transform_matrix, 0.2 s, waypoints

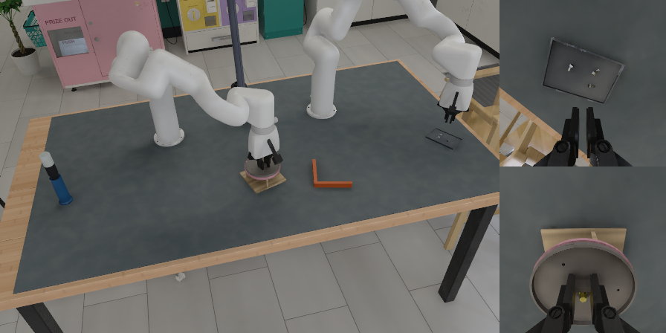R 415 -11 86, -5 0 -100, 27 -96 -1, 17. L 358 736 88, 0 -1 -100, -64 -77 0, 8. Camera 1552 -257 1082, -74 13 -66, 22 97 -6
right matrix: 0.962 0.270 -0.045 0.415 0.271 -0.963 -0.002 -0.011 -0.044 -0.010 -0.999 0.086; gripper: 0.017
left matrix: 0.766 -0.642 0.001 0.358 -0.642 -0.766 -0.007 0.736 0.005 0.005 -1.000 0.088; gripper: 0.008

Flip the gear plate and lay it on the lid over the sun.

right matrix: 0.951 0.304 -0.053 0.413 0.304 -0.953 0.000 -0.009 -0.051 -0.016 -0.999 0.085; gripper: 0.000
left matrix: 0.766 -0.643 0.002 0.358 -0.642 -0.766 -0.007 0.736 0.006 0.004 -1.000 0.088; gripper: 0.009
